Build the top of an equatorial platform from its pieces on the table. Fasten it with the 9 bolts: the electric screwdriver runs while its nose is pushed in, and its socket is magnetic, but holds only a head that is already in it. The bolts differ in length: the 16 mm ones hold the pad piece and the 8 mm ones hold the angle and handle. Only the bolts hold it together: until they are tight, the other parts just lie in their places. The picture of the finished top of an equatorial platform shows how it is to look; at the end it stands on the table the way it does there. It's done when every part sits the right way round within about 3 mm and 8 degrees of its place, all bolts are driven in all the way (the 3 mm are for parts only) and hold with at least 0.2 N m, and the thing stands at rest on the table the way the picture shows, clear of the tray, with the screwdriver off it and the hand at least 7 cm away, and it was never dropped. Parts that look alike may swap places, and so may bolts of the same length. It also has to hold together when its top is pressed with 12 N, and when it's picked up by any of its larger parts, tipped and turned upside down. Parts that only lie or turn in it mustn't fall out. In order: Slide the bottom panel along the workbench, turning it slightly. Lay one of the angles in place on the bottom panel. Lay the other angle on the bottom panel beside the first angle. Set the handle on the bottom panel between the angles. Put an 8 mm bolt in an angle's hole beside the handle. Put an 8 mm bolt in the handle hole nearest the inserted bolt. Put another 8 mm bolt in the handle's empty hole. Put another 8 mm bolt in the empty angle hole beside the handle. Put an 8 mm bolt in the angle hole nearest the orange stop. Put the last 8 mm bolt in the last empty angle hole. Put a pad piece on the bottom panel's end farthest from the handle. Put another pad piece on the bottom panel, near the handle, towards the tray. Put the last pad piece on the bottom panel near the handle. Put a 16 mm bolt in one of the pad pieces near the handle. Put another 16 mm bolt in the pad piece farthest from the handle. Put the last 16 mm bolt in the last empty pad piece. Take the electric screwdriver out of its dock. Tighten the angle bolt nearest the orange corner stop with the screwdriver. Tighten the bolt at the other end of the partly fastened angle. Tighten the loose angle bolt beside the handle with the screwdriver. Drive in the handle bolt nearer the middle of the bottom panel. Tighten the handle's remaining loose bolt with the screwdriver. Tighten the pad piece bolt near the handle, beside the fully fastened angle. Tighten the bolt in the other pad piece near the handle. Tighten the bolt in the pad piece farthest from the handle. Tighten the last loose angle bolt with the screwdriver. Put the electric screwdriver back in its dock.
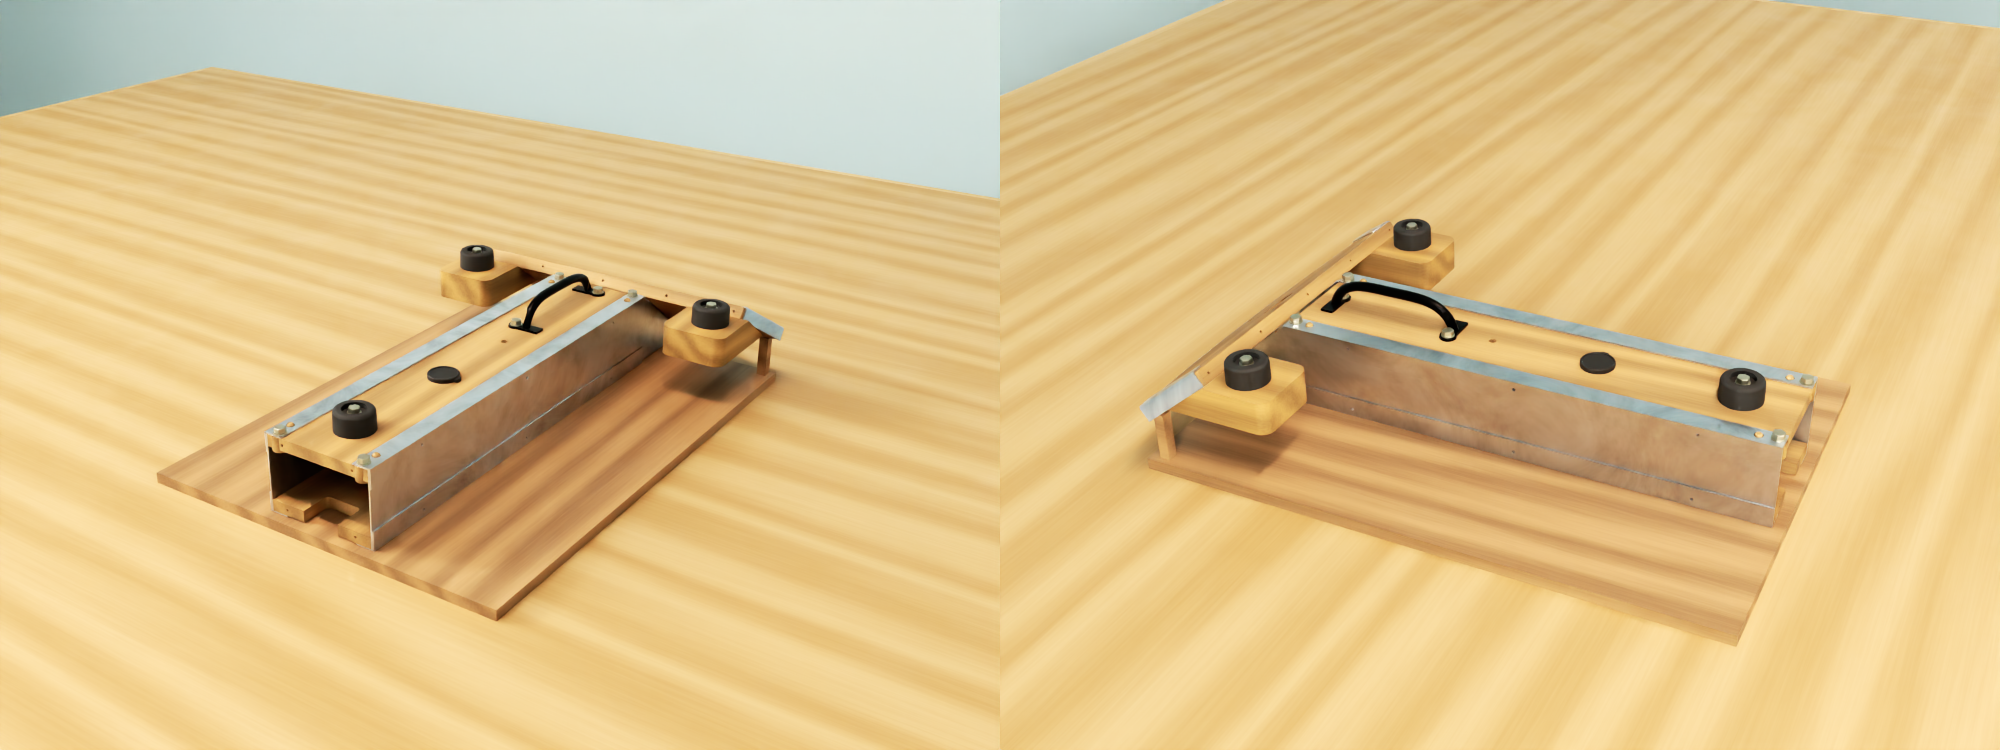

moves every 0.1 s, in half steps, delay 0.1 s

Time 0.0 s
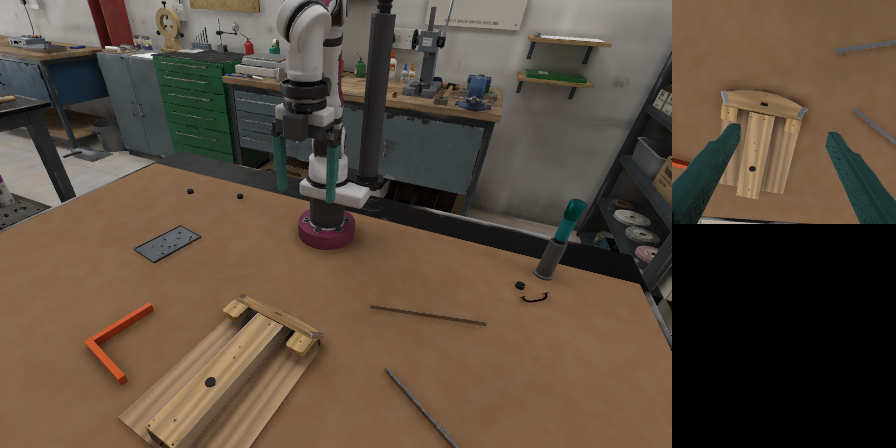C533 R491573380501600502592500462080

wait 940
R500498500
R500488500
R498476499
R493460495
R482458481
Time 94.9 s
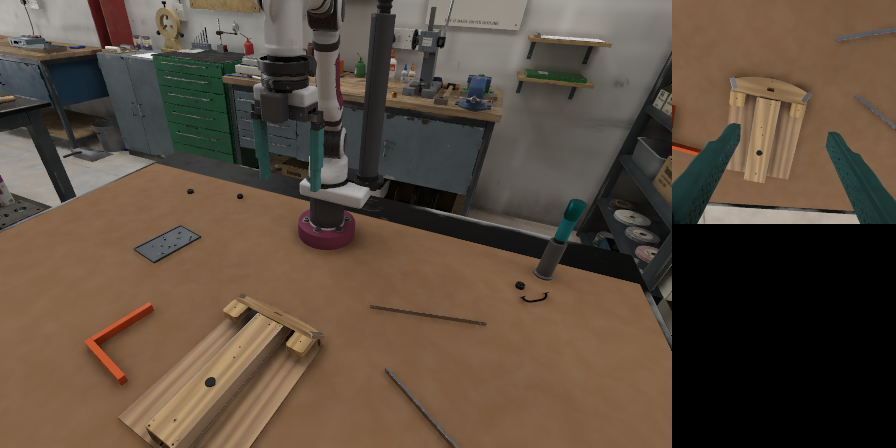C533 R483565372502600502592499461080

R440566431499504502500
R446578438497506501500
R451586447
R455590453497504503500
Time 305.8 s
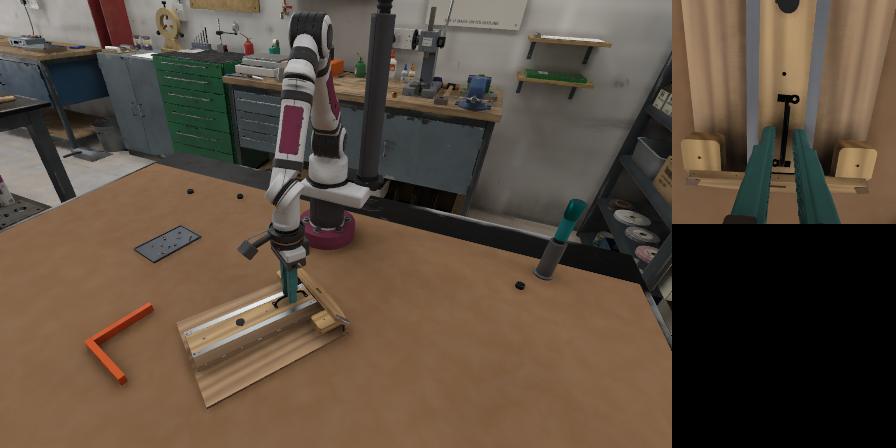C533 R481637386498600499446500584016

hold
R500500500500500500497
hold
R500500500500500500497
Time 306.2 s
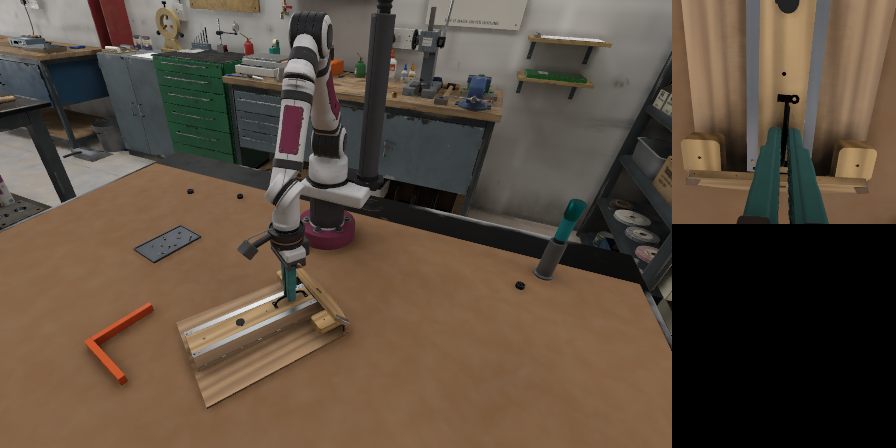C533 R481637386498600499446500584006

hold
hold
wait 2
R500500500500500500505
hold
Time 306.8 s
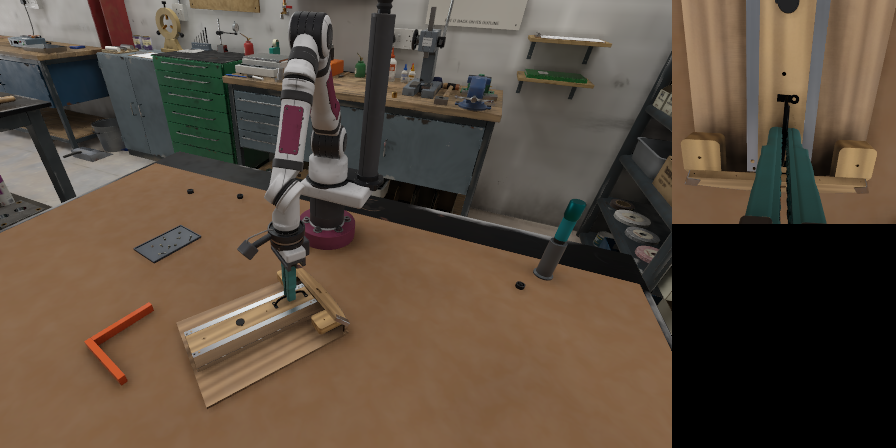C533 R481637386498600499446500584004

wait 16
R501498498500498500500
R502496496500496500500
R502496494500494500500
hold
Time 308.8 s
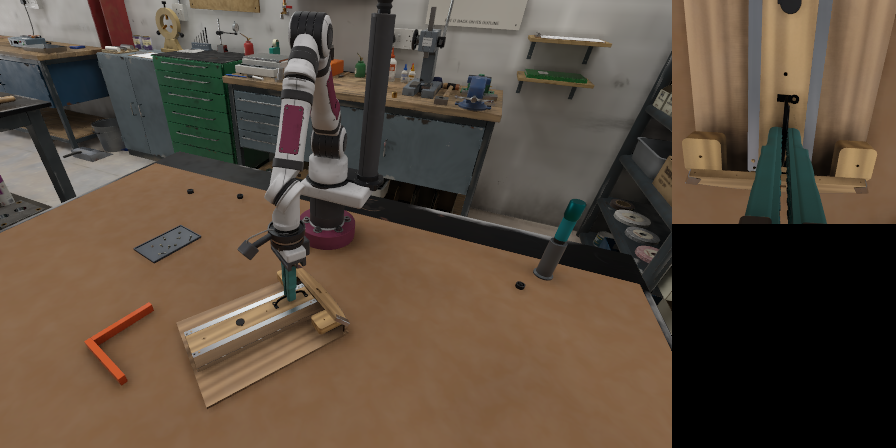C533 R481636385498600499445500584004

R501500498499498502500
hold
hold
hold
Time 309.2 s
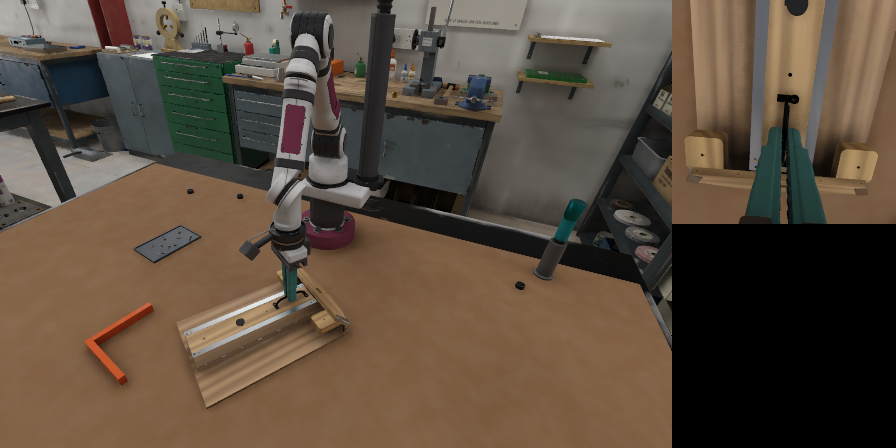C533 R481636385498600499443500582004

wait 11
R500502500
R500504500
R500504500
hold
hold
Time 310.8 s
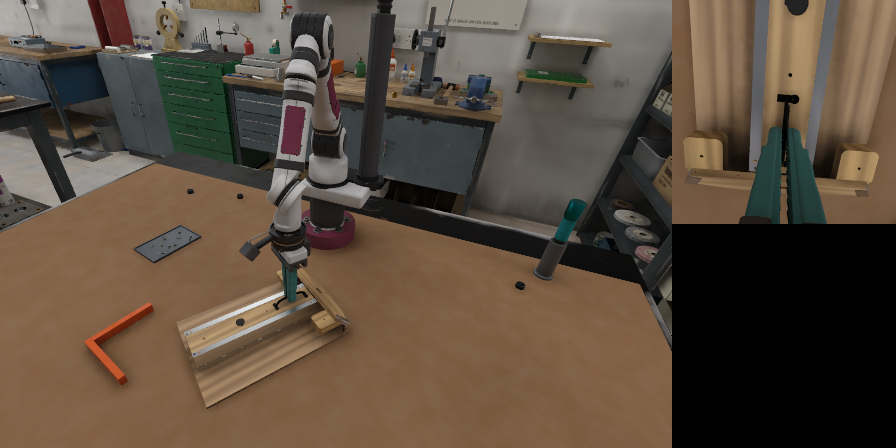C533 R481637385498600499443500582004

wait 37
R500502500500500500515
R500502500500500500510
hold
hold
hold
